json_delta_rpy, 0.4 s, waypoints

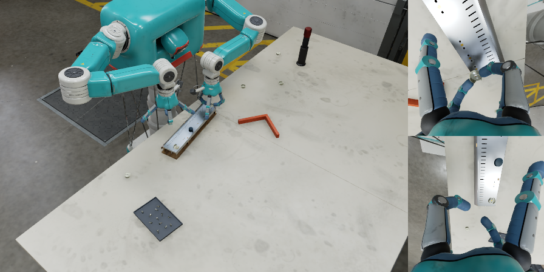R 340 -290 138, 0 0 -100, 81 -59 0, 30, tips 0 -22 111, 95 0 110, 0 22 111, -96 0 108. L 358 -52 60, 0 -1 -100, -90 -44 0, 18, tips 0 16 111, 83 0 119, 0 -15 111, -89 0 115. Base. Camera 1112 -1037 1091, -45 56 -70, 78 63 0

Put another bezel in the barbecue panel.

{"right": {"position": {"x": -0.1, "y": 0.1, "z": 0.1}, "grip": 0.23, "thumb": {"thumb_x": 0.0, "thumb_y": 0.1, "thumb_z": 0.0}, "index": {"index_x": 1.2, "index_y": 0.0, "index_z": -0.7}, "middle": {"middle_x": 0.0, "middle_y": 0.3, "middle_z": -0.1}, "ring": {"ring_x": -0.1, "ring_y": 0.0, "ring_z": -0.1}}, "left": {"position": {"x": -0.3, "y": 0.4, "z": -2.3}, "grip": 0.03, "thumb": {"thumb_x": 0.0, "thumb_y": -1.2, "thumb_z": -0.9}, "index": {"index_x": 0.8, "index_y": 0.0, "index_z": -0.6}, "middle": {"middle_x": 0.0, "middle_y": 3.5, "middle_z": -1.8}, "ring": {"ring_x": -0.6, "ring_y": 0.0, "ring_z": -0.5}}}
